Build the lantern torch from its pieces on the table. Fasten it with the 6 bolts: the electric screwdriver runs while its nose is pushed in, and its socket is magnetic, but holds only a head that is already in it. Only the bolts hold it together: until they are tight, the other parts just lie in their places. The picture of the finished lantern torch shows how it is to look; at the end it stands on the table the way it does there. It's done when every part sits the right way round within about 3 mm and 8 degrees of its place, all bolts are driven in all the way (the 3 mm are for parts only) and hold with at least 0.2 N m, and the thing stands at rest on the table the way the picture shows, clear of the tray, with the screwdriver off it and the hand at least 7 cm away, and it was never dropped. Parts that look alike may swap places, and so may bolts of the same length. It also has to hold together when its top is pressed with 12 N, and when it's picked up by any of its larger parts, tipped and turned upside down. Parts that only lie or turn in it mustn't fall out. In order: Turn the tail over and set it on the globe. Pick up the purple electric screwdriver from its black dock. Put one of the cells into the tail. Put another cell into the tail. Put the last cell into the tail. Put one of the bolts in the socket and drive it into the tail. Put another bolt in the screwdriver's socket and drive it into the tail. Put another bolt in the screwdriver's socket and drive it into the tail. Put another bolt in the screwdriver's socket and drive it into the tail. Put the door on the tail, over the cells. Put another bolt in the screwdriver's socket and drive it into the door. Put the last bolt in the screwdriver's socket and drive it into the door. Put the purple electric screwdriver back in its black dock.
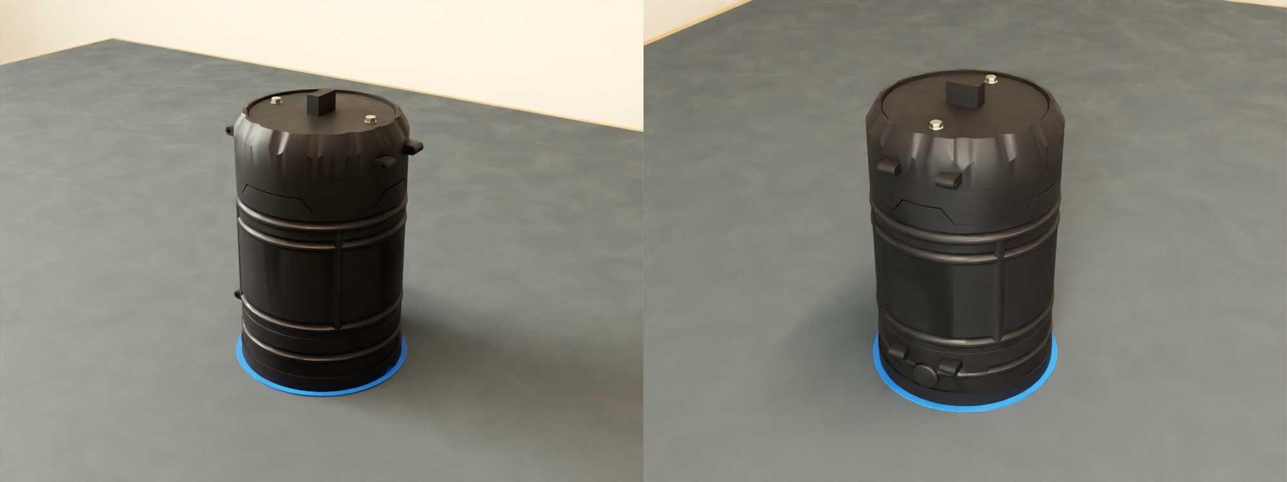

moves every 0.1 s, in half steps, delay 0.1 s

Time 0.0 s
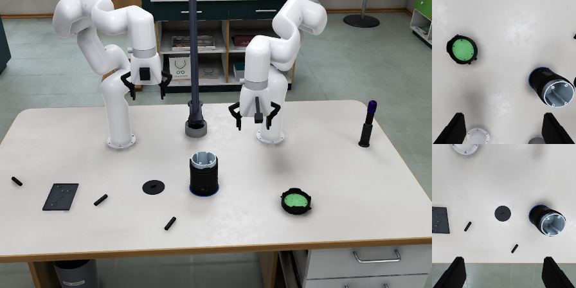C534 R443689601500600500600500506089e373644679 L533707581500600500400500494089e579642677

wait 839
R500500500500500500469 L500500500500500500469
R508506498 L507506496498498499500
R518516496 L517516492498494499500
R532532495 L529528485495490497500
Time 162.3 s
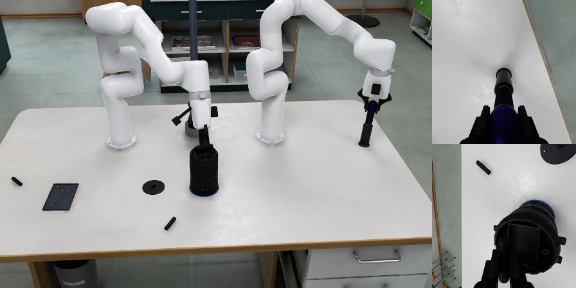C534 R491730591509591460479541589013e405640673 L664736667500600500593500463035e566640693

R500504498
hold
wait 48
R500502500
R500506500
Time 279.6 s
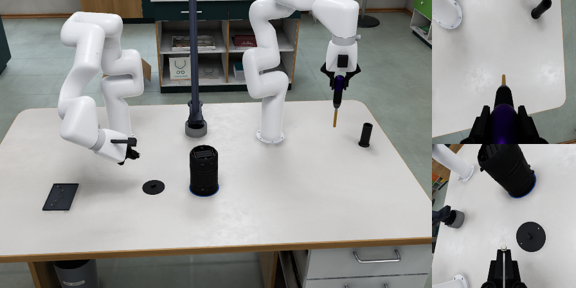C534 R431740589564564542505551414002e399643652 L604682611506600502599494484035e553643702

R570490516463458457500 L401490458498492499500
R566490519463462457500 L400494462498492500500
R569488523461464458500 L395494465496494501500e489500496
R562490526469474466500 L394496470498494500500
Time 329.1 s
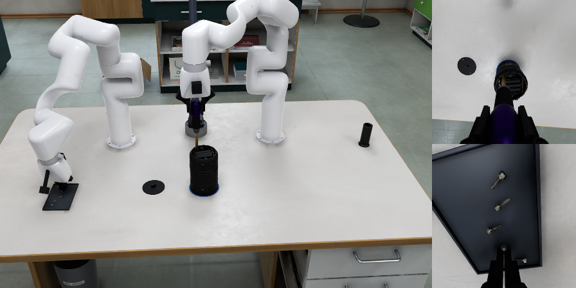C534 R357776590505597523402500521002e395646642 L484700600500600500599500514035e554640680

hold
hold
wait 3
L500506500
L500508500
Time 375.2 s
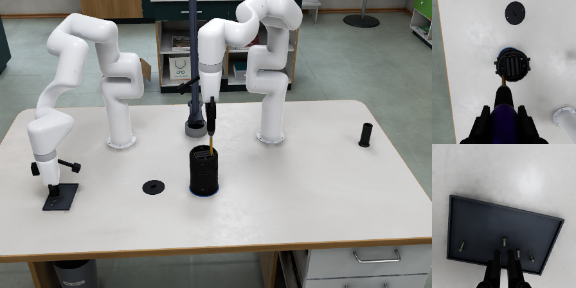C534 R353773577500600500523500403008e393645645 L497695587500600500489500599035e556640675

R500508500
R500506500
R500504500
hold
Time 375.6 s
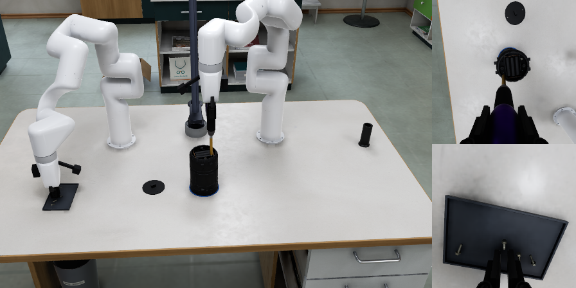C534 R353775577500600500523500403008e393645644 L497695587500600500489500599035e556640675

hold
hold
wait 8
R500504500
R500506500
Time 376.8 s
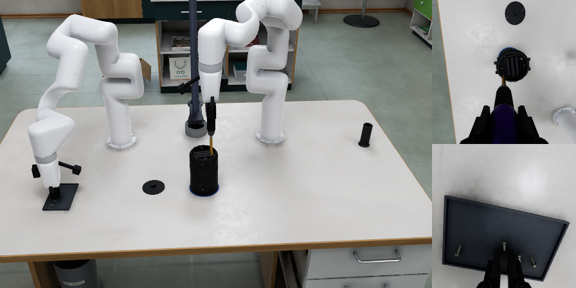C534 R353775577500600500523500403008e392645644 L497695587500600500489500599035e556640675

R500508500
R498506500
hold
R500504500
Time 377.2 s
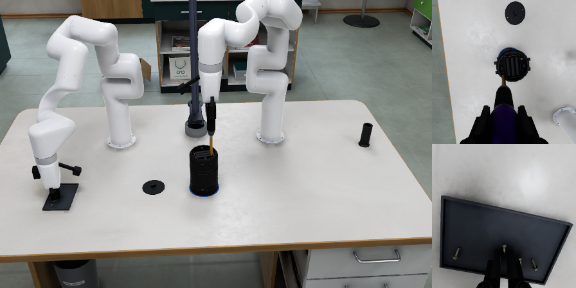C534 R353777577500600500523500403008e392646643 L497695587500600500489500599035e556640675

hold
R500506500
R500500500
hold
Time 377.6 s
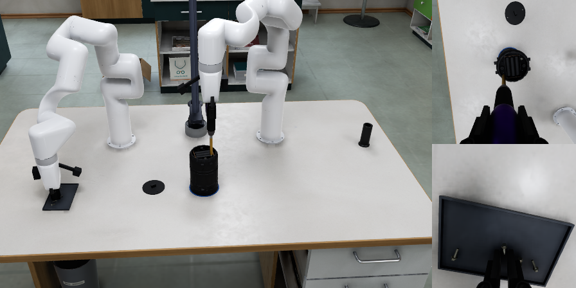C534 R353777577500600500523500403008e392646643 L497695587500600500489500599035e556640675

hold
hold
hold
hold
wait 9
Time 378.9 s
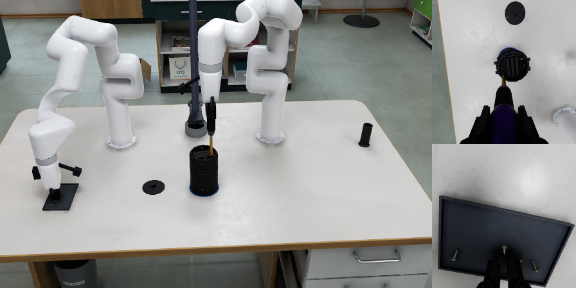C534 R353777577500600500523500403008e392646643 L497695587500600500489500599035e556640675

hold
R498502500
R498502500500498500492
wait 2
R500496502
R500502502
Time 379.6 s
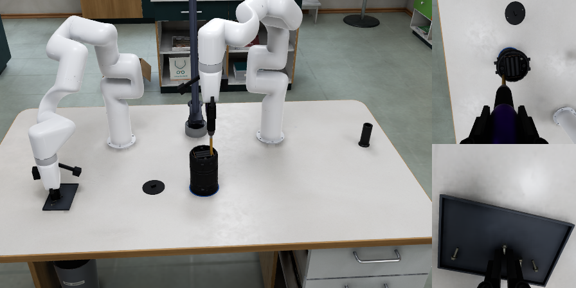C534 R353777577500600500523500403003e392646643 L497695587500600500489500599035e556640675

hold
hold
hold
hold
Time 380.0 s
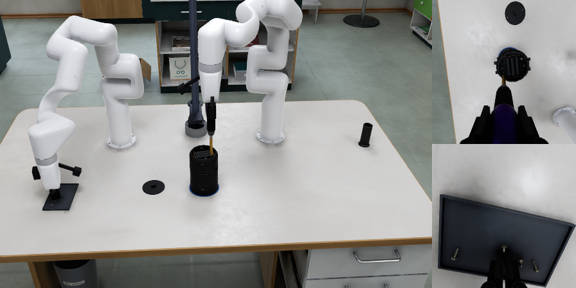C534 R353777577500600500523500403002e392646643 L497695587500600500489500599035e556640675

hold
hold
hold
hold
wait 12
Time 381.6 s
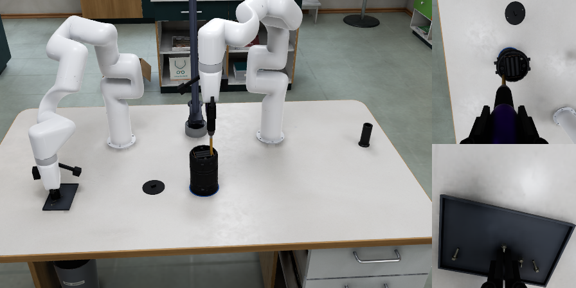C534 R353777577500600500523500403002e392646643 L497695587500600500489500599035e556640675

hold
hold
hold
hold
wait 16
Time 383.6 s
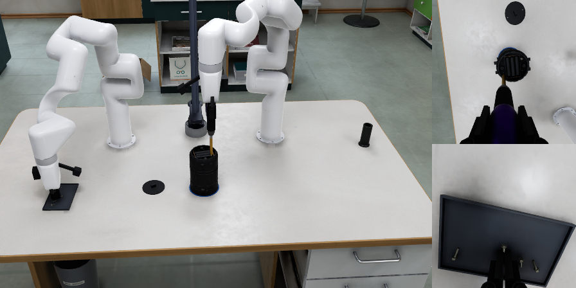C534 R353777577500600500523500403002e392646643 L497695587500600500489500599035e556640675

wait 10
L500500500
L498508499
L496514499
L496516501
L498512500
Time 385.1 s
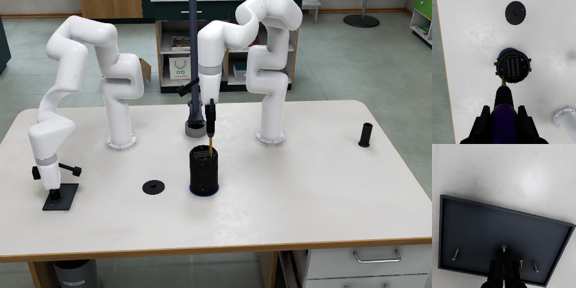C534 R353777577500600500523500403002e392646643 L496697587500600500489500599035e556640675

L500506500
L500502500
L500502498
hold
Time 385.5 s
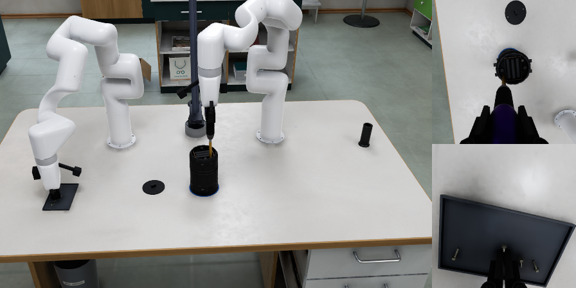C534 R353777577500600500523500403002e392646643 L496699587500600500489500599035e556640675

L502502500
hold
L502502501
hold
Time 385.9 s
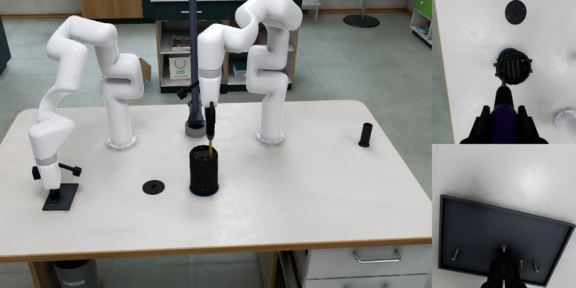C534 R353777577500600500523500403002e392646643 L496699587500600500489500599035e556640675

L499500502
hold
L496500501
L498502500
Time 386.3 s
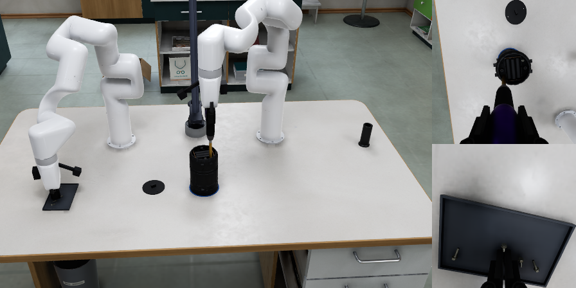C534 R353777577500600500523500403002e392646643 L496700587500600500489500599035e556640675

L498502499
L500500498
L500500498
L501500498
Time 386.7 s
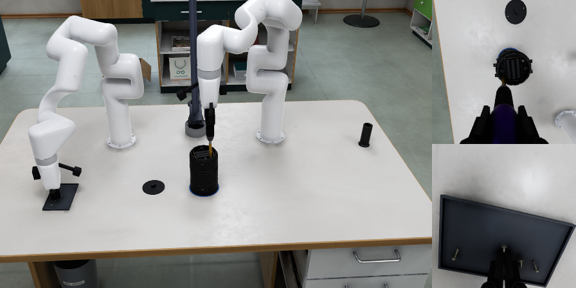C534 R353777577500600500523500403002e392646643 L496700587501600500489500599035e556640675

L502502500
hold
hold
hold
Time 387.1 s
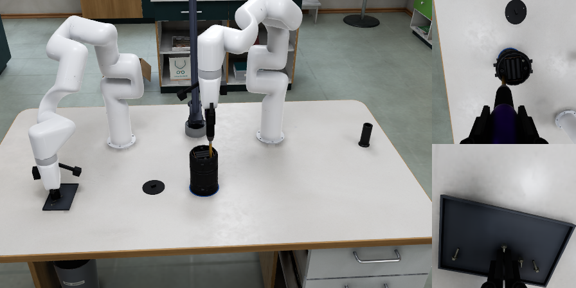C534 R353777577500600500523500403002e392646643 L496700587500600500489500599035e556640675

hold
hold
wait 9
L500504500
L500506500
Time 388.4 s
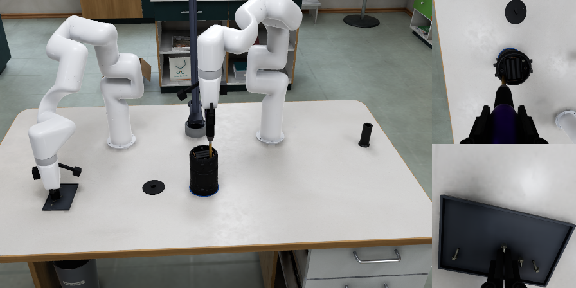C534 R353777577500600500523500403002e392646643 L496700587500600500489500599035e556640675

L500508500
L500508500
L500508500
L500510500
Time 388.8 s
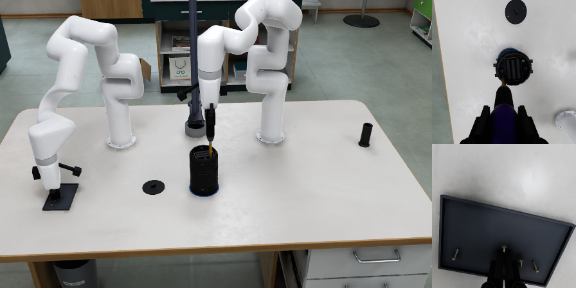C534 R353777577500600500523500403002e392646643 L496701587500600500489500599035e556640675

hold
hold
L500510500
hold
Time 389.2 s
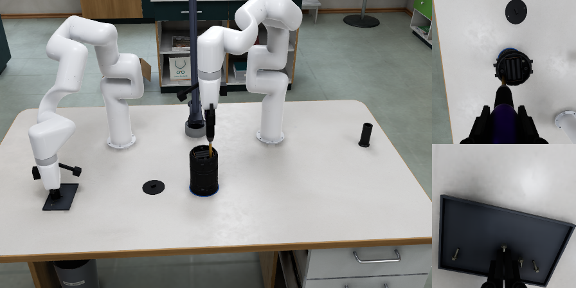C534 R353777577500600500523500403002e392646643 L496701587500600500489500599035e556640675

hold
L500510500
L500510500
L500512500
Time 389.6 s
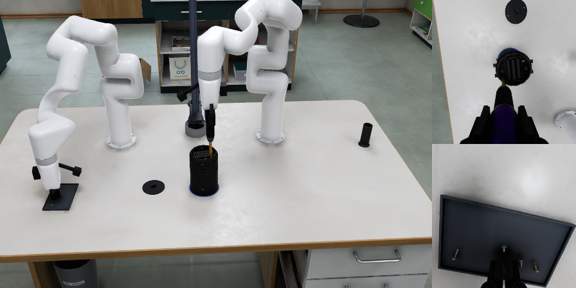C534 R353777577500600500523500403002e392646643 L496701587501600500489500599035e556640675

hold
hold
L500510500
hold
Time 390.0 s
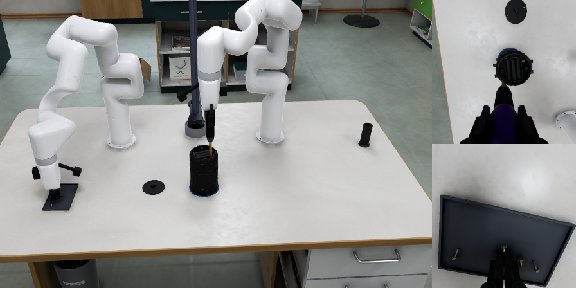C534 R353777577500600500523500403002e392646643 L496702587500600500489500599035e556640675

hold
hold
L500512500
hold
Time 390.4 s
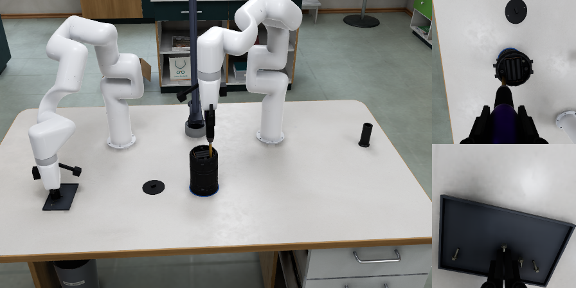C534 R353777577500600500523500403002e392646643 L496702587500600500489500599035e556640675

hold
hold
hold
L502512500
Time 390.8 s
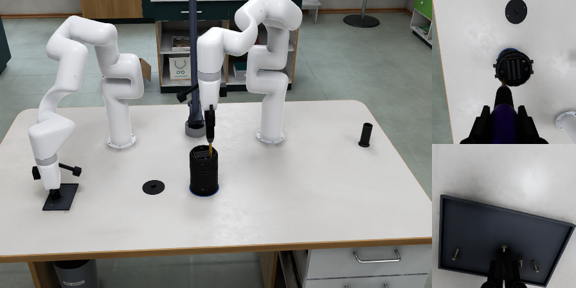C534 R353777577500600500523500403002e392646643 L496702587501600500489500599035e556640675

hold
hold
hold
hold
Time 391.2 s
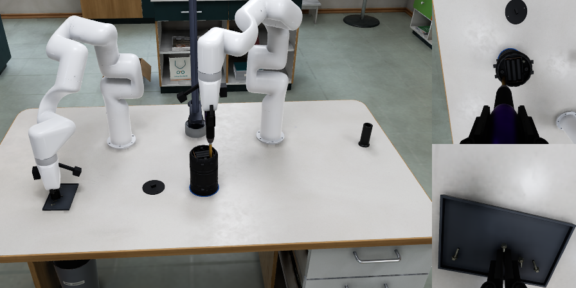C534 R353777577500600500523500403002e392646643 L496702587500600500489500599035e556640675

hold
hold
hold
hold
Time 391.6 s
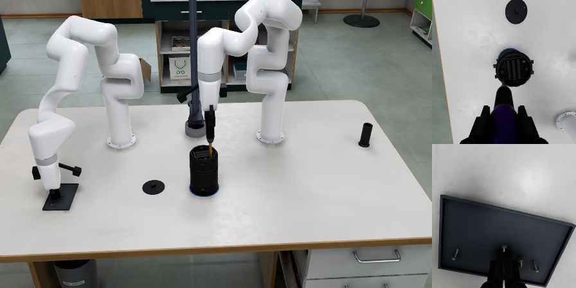C534 R353777577500600500523500403002e392646643 L496702587500600500489500599035e556640675

L500510502
L500512502
hold
L500510500
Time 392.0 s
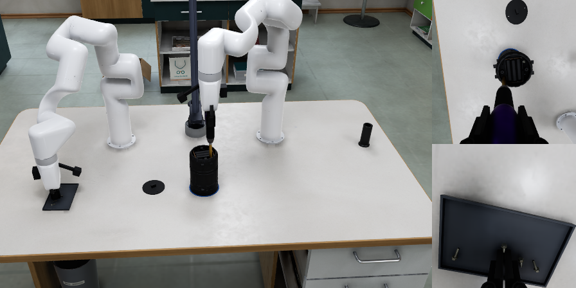C534 R353777577500600500523500403002e392646643 L496702587500600500488500599035e556640675

hold
hold
hold
hold
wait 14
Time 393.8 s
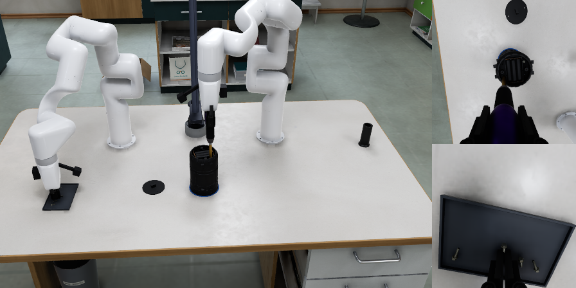C534 R353777577500600500523500403002e392646643 L496702587500600500489500599035e556640675

hold
hold
hold
hold
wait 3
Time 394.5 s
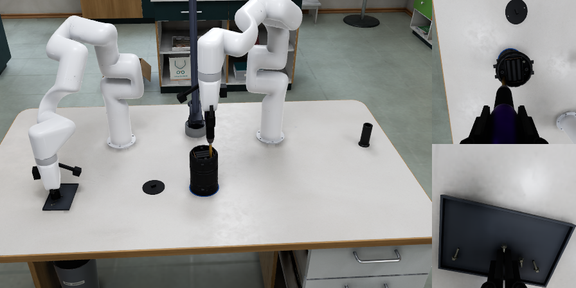C534 R353777577500600500523500403002e392646643 L496702587500600500489500599035e556640675

hold
hold
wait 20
R500494500 L500504502
R500482500 L500490502
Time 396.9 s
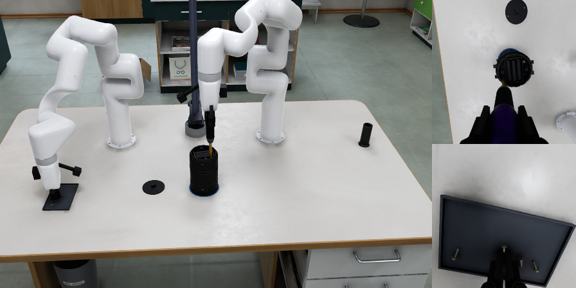C534 R353777577500600500523500403002e392646643 L496702587500600500489500599035e556640675

R500464498 L500470502
R501446498 L500450502
R514432499503500495500 L493428504502514500500
R531424501509498487500 L483436508500538500500
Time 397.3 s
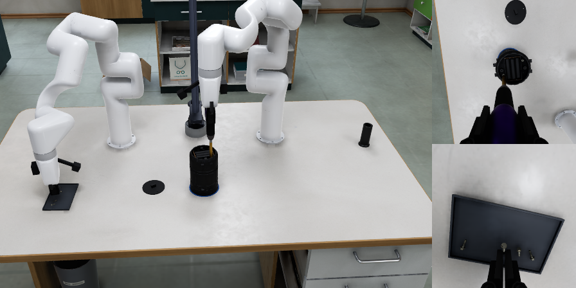C534 R353768577500600500523500403002e392643651 L496695587500600500490500600035e555640675

R554426503513494478500 L471450517500558500500
R578436506518490471500 L460462524500566500500
R595450508522490464500 L454478530500568500500
R603462508522490464500 L452488530500568500500
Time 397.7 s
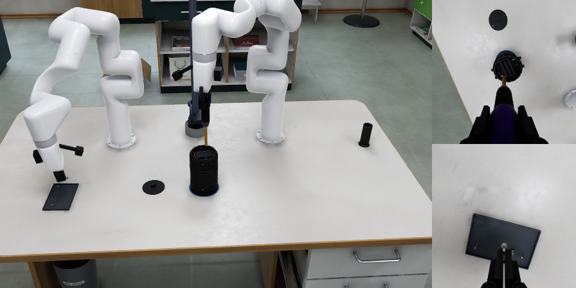C534 R366754578515598510528505404002e393641657 L489686591500600500532499595035e554641673

R605470508522490462500 L454488530500568500500
R607476509520488462500 L452490532500568500500
R606480512519490460500 L454490530498564500500
R606480512519492460500 L457492527500562500500
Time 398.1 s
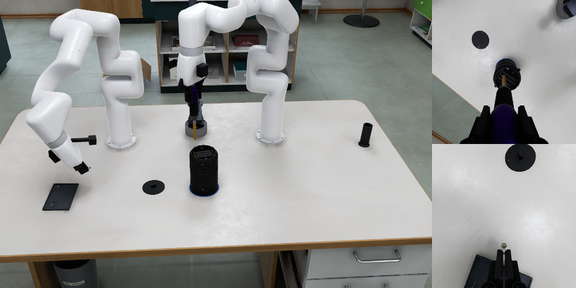C534 R388748581538589525537510408002e394642653 L479684598500600500574500568035e552641671

R606482514519492460500 L462494523500556500500
R608482513517492459500 L468492520500546500500
R608484513517492459500 L473492517500534500500
R607486516517494459500 L482494512500528500500
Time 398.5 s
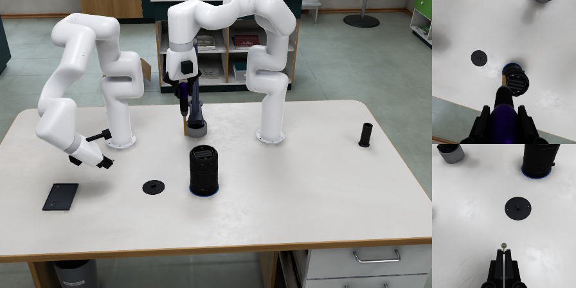C534 R410744584558571539545511412002e396645646 L472683602501600500593499536035e550642669

R605486518515494459500 L486494510500522502500
R604488520515494459500 L487494507500516502500
R603486525515496459500 L493494504500512500500
R604484531517496459500 L495496503500510500500
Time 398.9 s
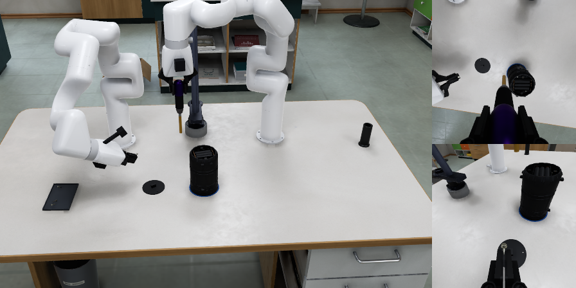C534 R431741588573548549552507415002e397647639 L469682604500600500598500521035e550642668

R599484534513498462500 L495496505500508500500
R586486535511498467500 L497496503500506500500
R576486535508500473500 L497496503500504500500
R561490533506500484500e517500502 L498498500500504500500
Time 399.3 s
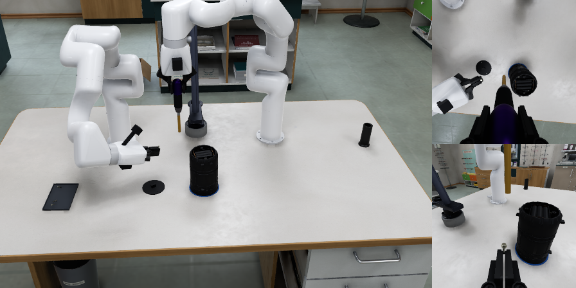C534 R451738595581524554556501417002e400649636 L468682605500600500599500516035e549642668

R545492526 L497498503
R534496521501500498500
R527496516
R522496515
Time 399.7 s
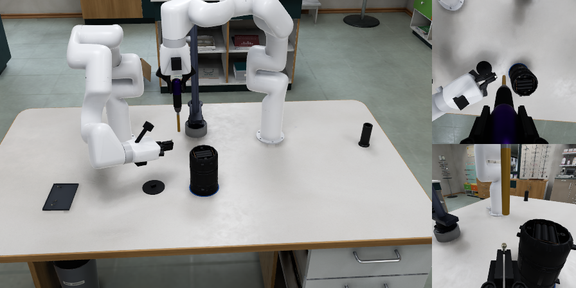C534 R460737600582518555556500417002e402648638 L467682605500600500599500514035e549642667

R517496510
R514498509
R510498506
R506500507
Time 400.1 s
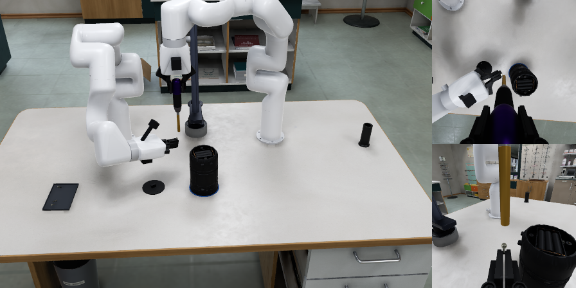C534 R463736602582518555556500417002e403647640 L467682605500600500599500514035e549642667

R505500505
R505498503
R502498501
hold
